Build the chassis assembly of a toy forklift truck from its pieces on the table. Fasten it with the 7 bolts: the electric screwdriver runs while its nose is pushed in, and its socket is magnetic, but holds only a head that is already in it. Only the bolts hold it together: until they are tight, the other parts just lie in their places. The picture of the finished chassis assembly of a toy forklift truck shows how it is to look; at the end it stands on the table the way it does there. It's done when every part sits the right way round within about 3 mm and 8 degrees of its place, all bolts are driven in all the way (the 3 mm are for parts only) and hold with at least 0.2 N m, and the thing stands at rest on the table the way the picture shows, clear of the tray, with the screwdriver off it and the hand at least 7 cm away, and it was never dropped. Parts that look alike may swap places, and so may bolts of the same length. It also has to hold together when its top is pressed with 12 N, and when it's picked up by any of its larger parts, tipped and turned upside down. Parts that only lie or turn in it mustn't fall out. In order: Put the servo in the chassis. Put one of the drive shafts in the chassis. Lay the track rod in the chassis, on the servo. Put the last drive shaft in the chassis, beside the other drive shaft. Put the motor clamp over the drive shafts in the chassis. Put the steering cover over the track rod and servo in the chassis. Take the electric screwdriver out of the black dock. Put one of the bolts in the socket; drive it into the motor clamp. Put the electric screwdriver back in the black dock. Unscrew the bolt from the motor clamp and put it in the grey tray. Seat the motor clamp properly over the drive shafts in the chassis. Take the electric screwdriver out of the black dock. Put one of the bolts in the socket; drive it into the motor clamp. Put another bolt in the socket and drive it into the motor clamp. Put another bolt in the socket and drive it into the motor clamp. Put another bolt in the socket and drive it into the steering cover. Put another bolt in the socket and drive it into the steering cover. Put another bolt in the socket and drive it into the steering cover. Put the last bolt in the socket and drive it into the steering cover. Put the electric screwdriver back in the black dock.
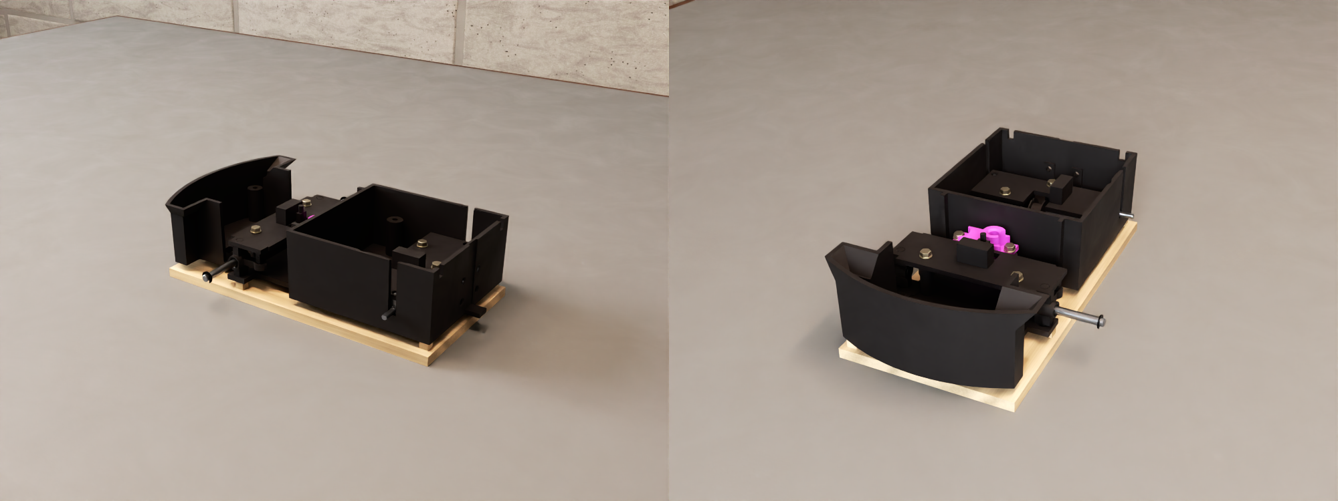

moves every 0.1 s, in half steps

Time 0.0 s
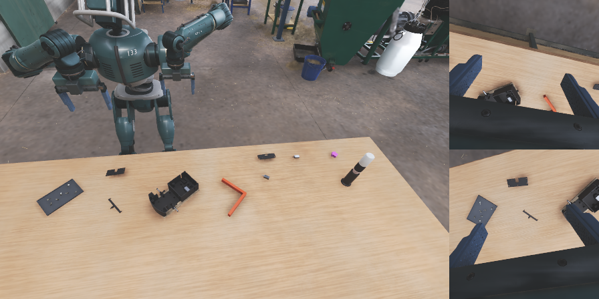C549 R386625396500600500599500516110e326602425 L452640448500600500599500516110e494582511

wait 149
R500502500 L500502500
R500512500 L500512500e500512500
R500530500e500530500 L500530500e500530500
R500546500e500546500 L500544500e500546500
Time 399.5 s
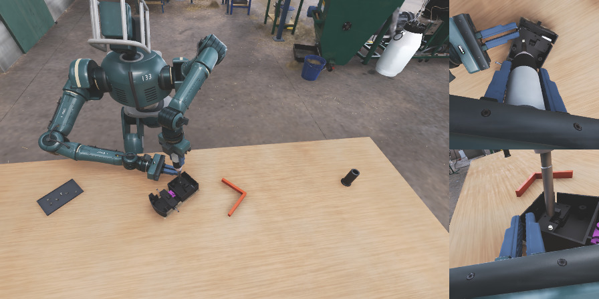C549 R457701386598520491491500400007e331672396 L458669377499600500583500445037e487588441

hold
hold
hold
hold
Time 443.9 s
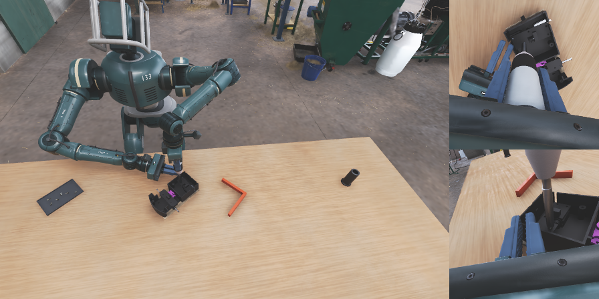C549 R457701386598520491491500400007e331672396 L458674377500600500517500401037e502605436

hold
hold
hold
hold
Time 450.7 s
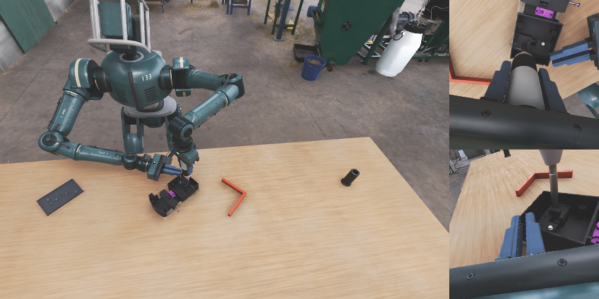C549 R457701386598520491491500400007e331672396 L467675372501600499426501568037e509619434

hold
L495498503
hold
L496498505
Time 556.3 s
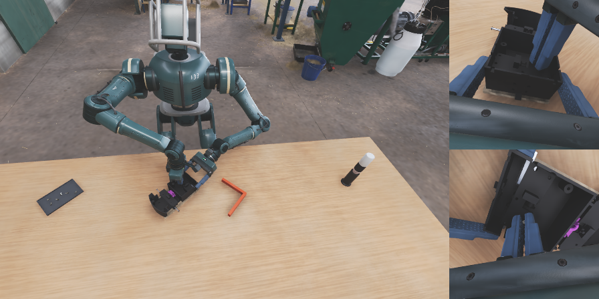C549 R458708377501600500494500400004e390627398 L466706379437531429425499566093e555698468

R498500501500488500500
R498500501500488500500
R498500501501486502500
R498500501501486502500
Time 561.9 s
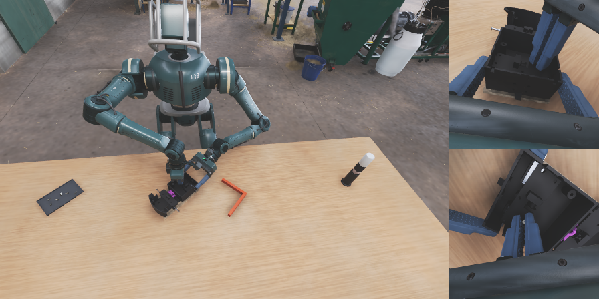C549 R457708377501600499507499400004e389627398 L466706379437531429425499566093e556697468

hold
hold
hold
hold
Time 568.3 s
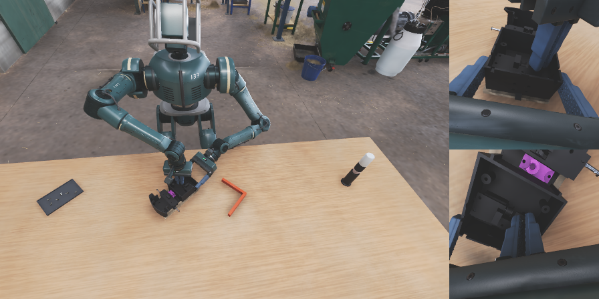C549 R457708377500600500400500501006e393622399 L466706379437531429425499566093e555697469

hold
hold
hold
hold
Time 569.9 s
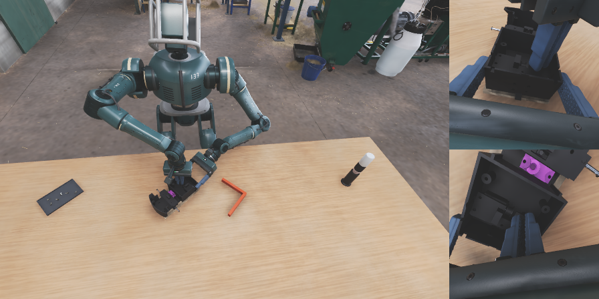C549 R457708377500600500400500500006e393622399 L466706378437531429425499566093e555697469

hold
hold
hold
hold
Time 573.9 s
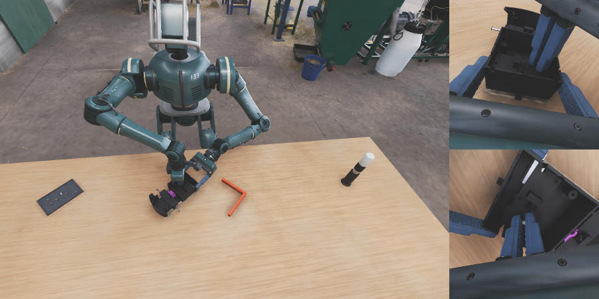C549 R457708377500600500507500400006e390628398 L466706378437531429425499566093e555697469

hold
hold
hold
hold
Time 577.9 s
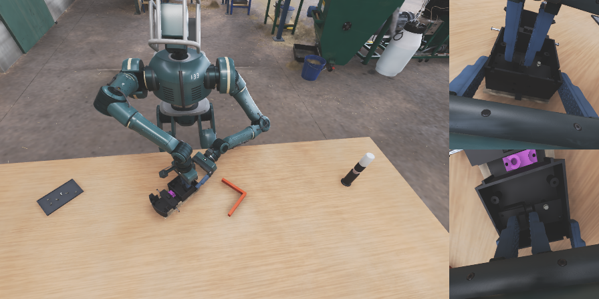C549 R465706373500600500429500570016e402619400 L466706378437531429425499566093e555697469

R500516500
hold
hold
hold
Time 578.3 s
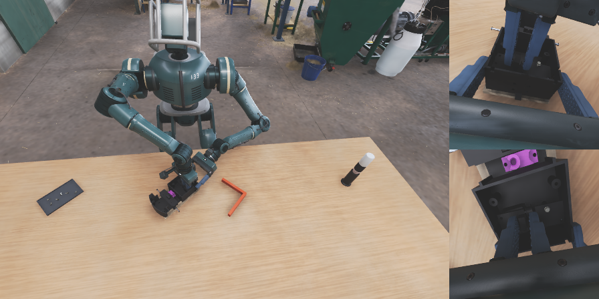C549 R465708373500600500429500570016e403620400 L466706378437531429425499566093e555697469

hold
hold
R500500500500500500484
hold
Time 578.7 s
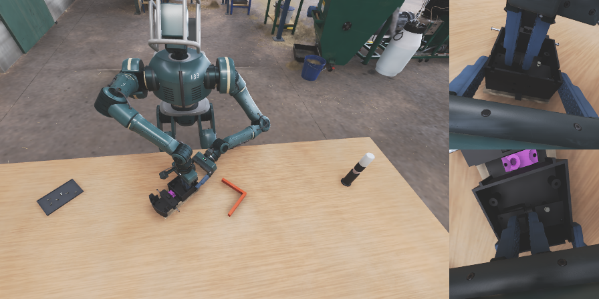C549 R465708373500600500429500570010e403620400 L466706378437531429425499566093e555697468

hold
hold
hold
hold
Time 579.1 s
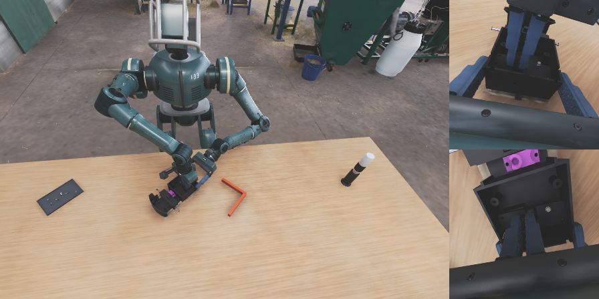C549 R465708373500600500429500570006e403620400 L466706379437531429425499566093e555697469

hold
hold
hold
hold
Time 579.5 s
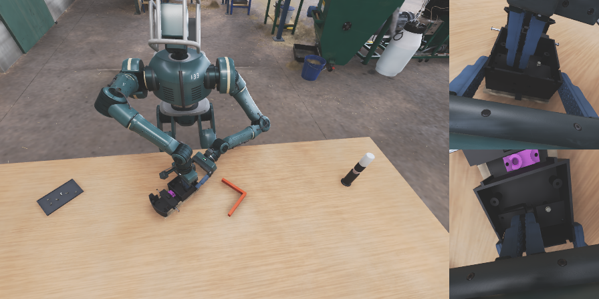C549 R465708373500600500429500570006e403620400 L466706379437531429425499566093e555697468

hold
R498500501501498502500
R497500504
R497500504500496500500
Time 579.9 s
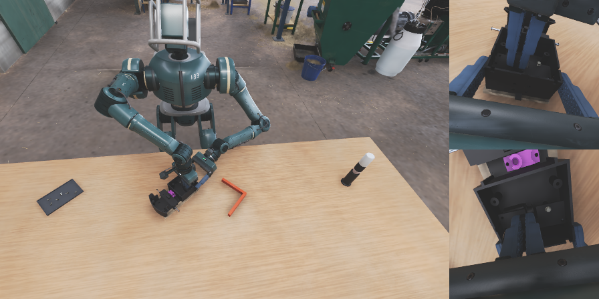C549 R465708373500600500428500570006e403620400 L466706379437531429425499566093e555697468

R498500505
R498500505501494502500
R497500506
R497500506501494502500
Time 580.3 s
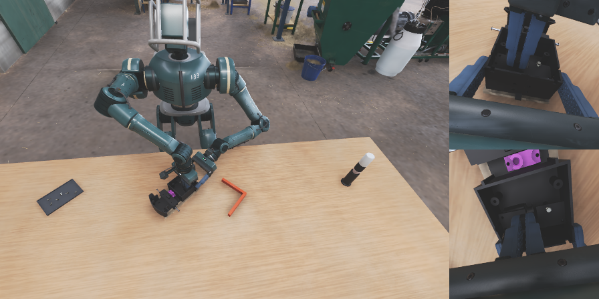C549 R465708373500600499427501569006e402620400 L466706379437531429425499566093e555698469

R497500508503492501500
R497502508
R497502508503492501500
hold
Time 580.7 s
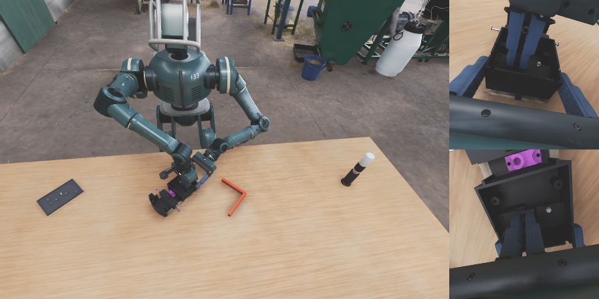C549 R465708373500600499426501568007e402620400 L466706379437531428425499566093e555698469

hold
hold
hold
hold
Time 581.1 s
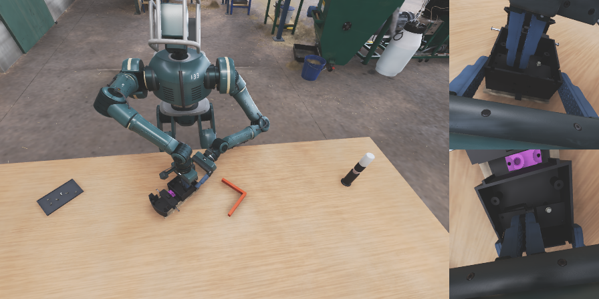C549 R465708373501600499426501567007e402620400 L466706379437531428425499566093e555698469

hold
hold
hold
hold
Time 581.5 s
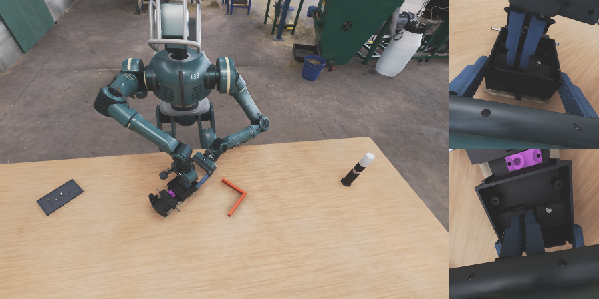C549 R465708373501600499426501567007e402620400 L466706379437531428425499566093e555698469

hold
hold
hold
hold
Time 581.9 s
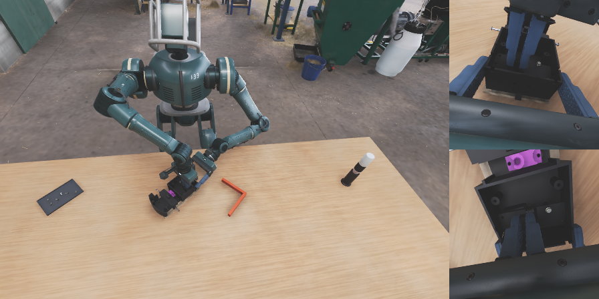C549 R465708373501600499426501567007e402620400 L466706379437531428425499566093e555698469

hold
hold
hold
hold
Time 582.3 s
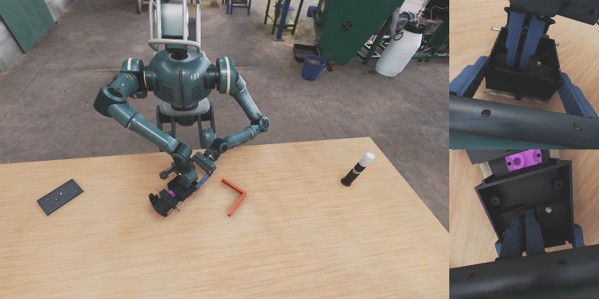C549 R465708373501600499426501567007e402620400 L466706379437531428425499566093e555698469

hold
hold
hold
hold
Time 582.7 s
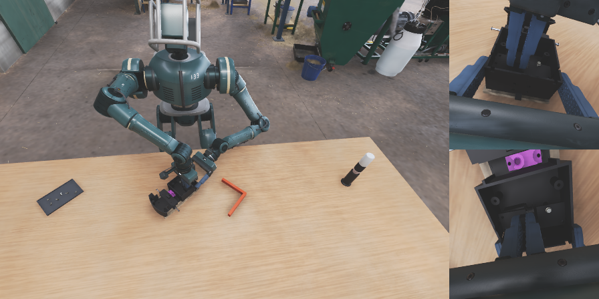C549 R465708373501600499426501567007e402620400 L466706379437531428425499566093e555698469

hold
hold
hold
hold
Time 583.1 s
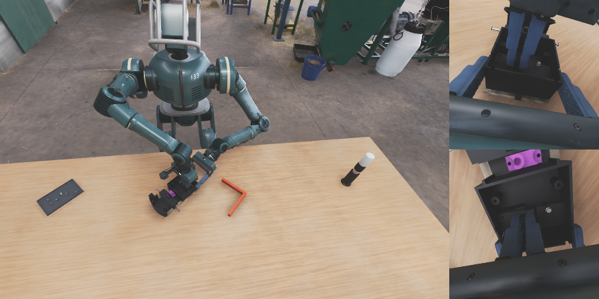C549 R465708373501600499426501567007e402620400 L466706379437531428425499566093e555698469

hold
hold
hold
hold
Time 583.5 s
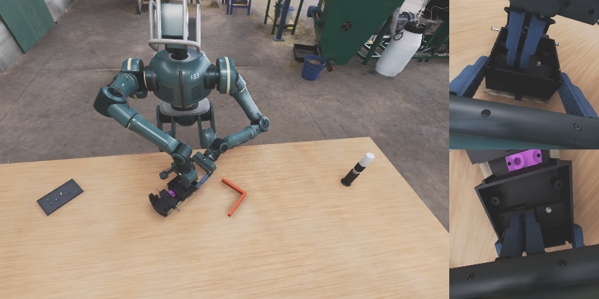C549 R465708373501600499426501567007e402620400 L466706379437531428425499566093e555698469

hold
hold
hold
hold
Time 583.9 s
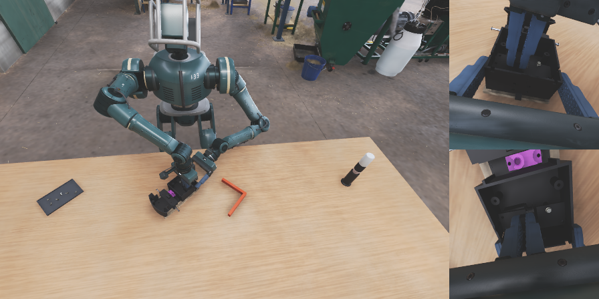C549 R465708373501600499426501567007e402620400 L466706379437531428425499566093e555698469

hold
hold
hold
hold
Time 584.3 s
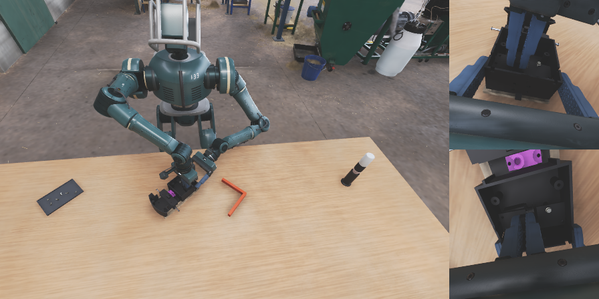C549 R465708373501600499426501567007e402620400 L466706379437531428425499566093e555698469

hold
hold
hold
hold
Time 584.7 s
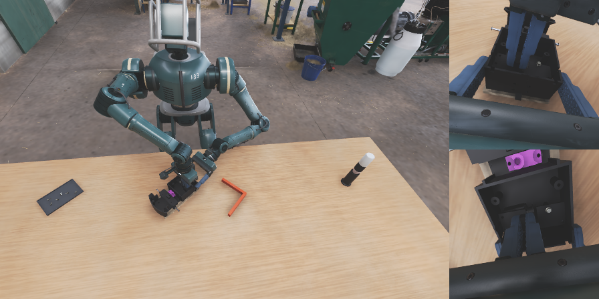C549 R465708373501600499426501567007e402620400 L466706379437531428425499566093e555698469

hold
R496502509501496502500
R494502510501498502500
hold
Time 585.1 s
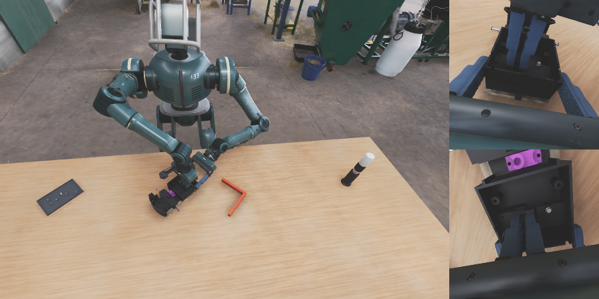C549 R465708373501600498426502568007e402619400 L466706379437531429425499566093e555698469

R494502510504500503500
R491502509
R491502509504500503500
R491502509504500503500
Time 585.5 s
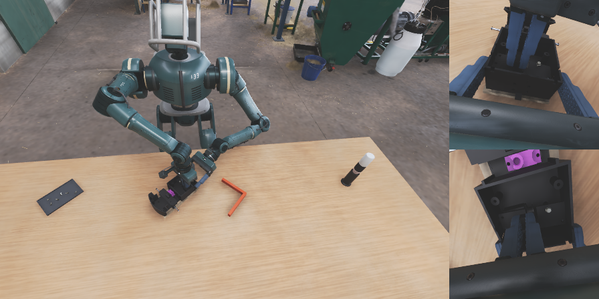C549 R464708374501600499428501569007e401619400 L466706379437531429425499567093e555698469

R491502509504500503500
R491502509504500503500
R491502509504502503500
R489502510
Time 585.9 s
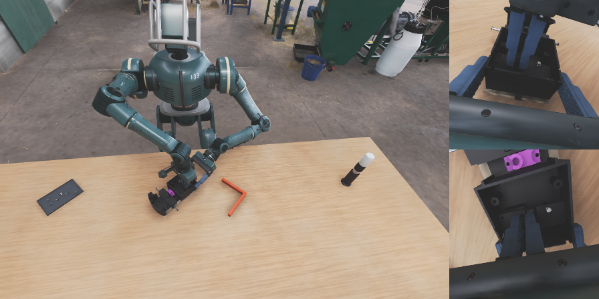C549 R464708374501600499429501570006e401619400 L465706379436531430426499567093e555697468

R489502510504502503500
R489502510
R488502508504502503500
hold
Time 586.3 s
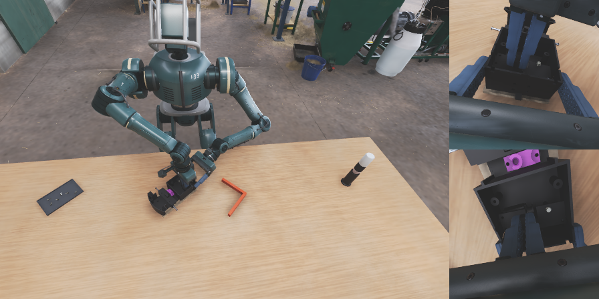C549 R463708374501600499430501571006e401619400 L465706380435531431427499568093e556697468

hold
hold
hold
hold
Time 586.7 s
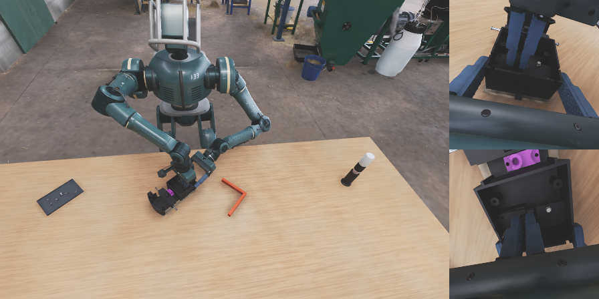C549 R463708374501600499430501571006e401619400 L465706380435531430427499568093e556697468

hold
hold
hold
hold
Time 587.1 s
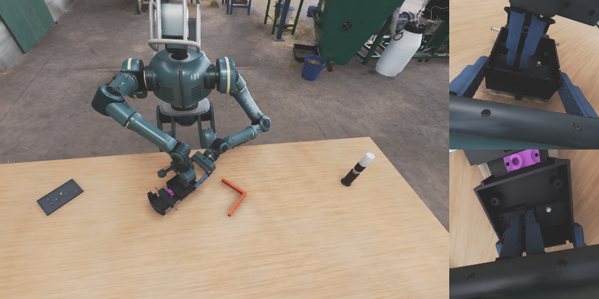C549 R463708374501600499430501571006e401619400 L465706380435531430427499568093e556697468

hold
hold
hold
hold
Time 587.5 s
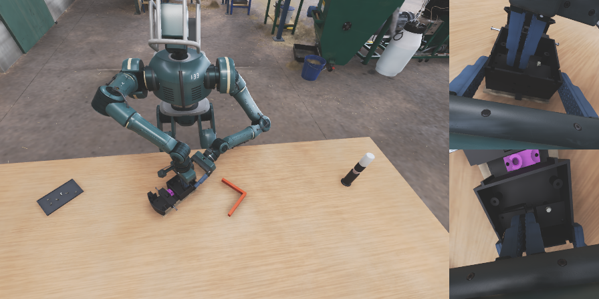C549 R463708374501600499430501571006e401619400 L465706380435531430427499568093e556697468

hold
hold
hold
hold
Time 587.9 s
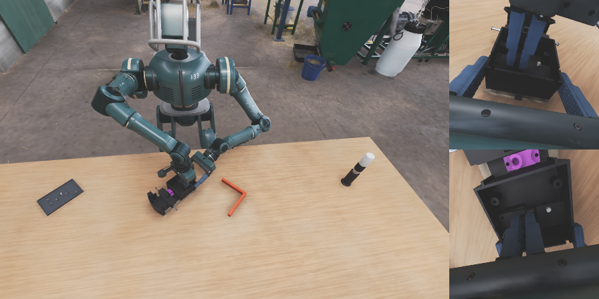C549 R463708374501600499430501571006e401619400 L465706380435531430427499568093e556697468

hold
hold
hold
hold
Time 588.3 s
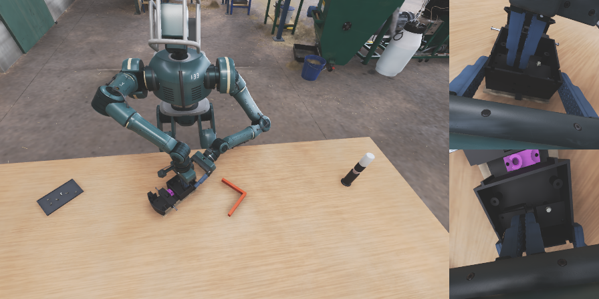C549 R463708374501600499430501571006e401619400 L465706380435531430427499568093e556697468

hold
hold
R491502509
R491502509502498504500
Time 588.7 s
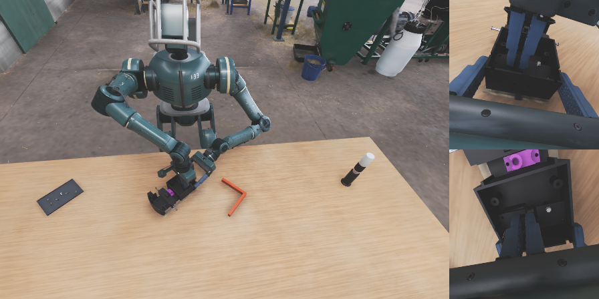C549 R463708374501600499430502571006e401619400 L465706380435531431427499568093e556697468

R492502511502496504500
R493502513504494503500
R493502513504492503500
R494502514504492503500
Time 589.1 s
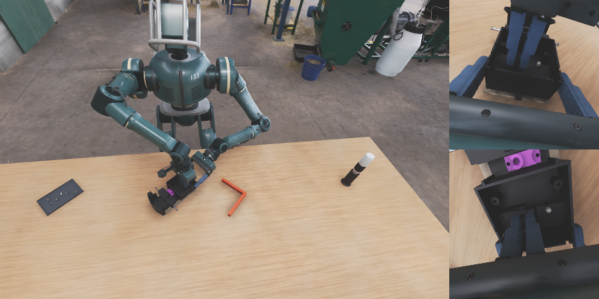C549 R463708374501600499429502570006e400619400 L465706380436531430426499568093e555697468

R494502514504492503500
R495502516505490504500
R495502516505490504500
R496502518504490503500
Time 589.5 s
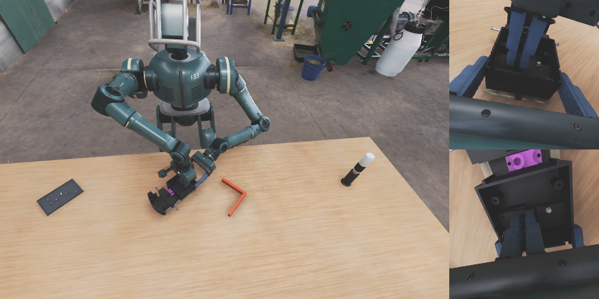C549 R464708374501600498427502569007e401619400 L465706380436531430426499567093e555697469

R498502517504488503500
R498502519505488504500
R497502520505488504500
R497502520
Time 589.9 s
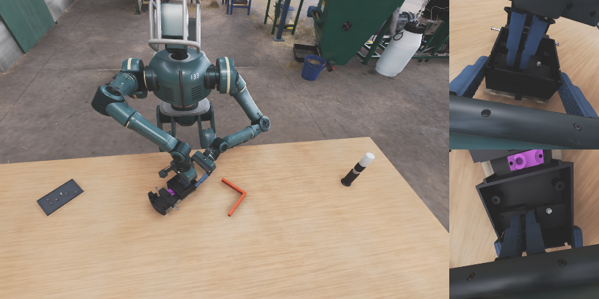C549 R464708375501600498425502566007e401618400 L465706380436531430426499567093e555698469

hold
hold
hold
hold
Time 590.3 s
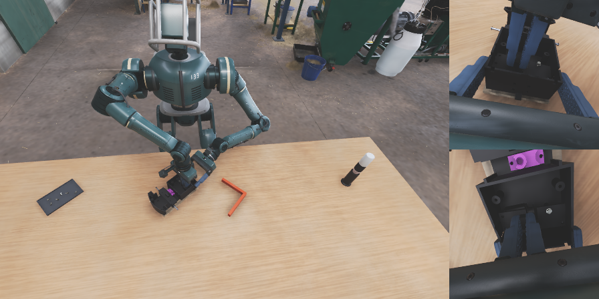C549 R464708375501600498425502566007e401618400 L465706380436531430426499567093e555698469

hold
hold
hold
hold
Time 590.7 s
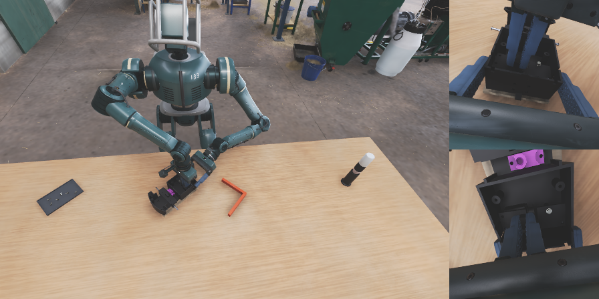C549 R464708375501600498425502566007e401618400 L465706380436531430426499567093e555698469

hold
hold
hold
hold
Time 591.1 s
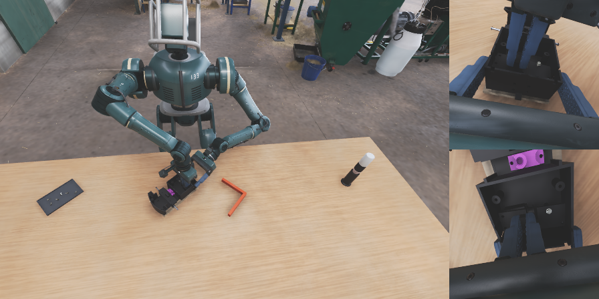C549 R464708375501600497425502566007e401618400 L465706380436531430426499567093e555698469

hold
hold
hold
hold
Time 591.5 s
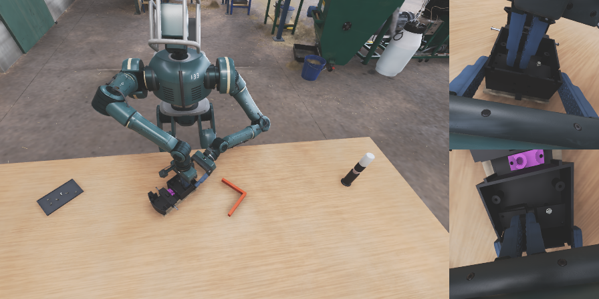C549 R464708375501600497425502566007e401618400 L465706380436531430426499567093e555698469

hold
hold
hold
hold
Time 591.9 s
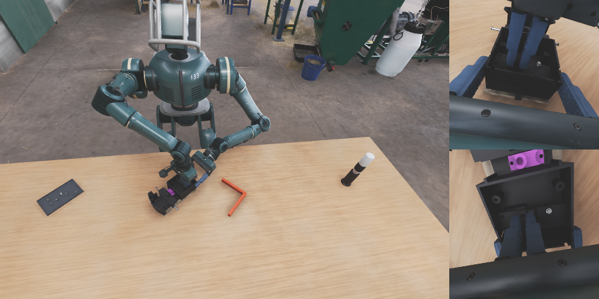C549 R464708375501600497425502566007e401618400 L465706380436531430426499567093e555698469

hold
hold
hold
hold
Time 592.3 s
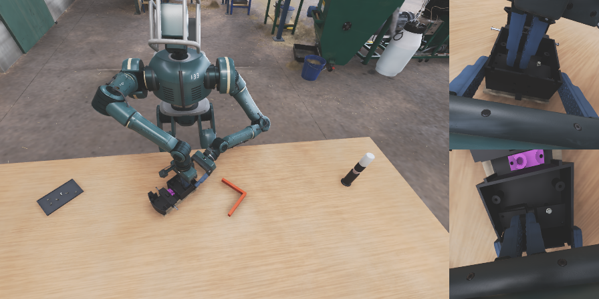C549 R464708375501600497425502566007e401618400 L465706380436531430426498567093e555698469

hold
hold
hold
hold
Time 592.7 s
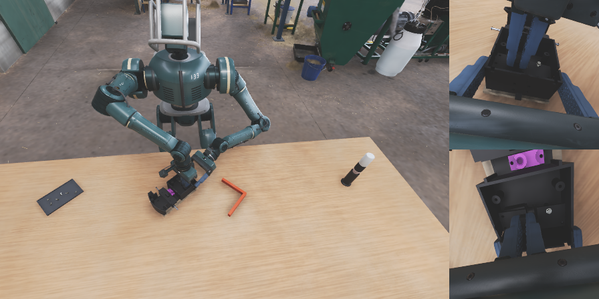C549 R464708375501600497425502566007e401618400 L465706380436531430426499567093e555698469

hold
hold
hold
hold
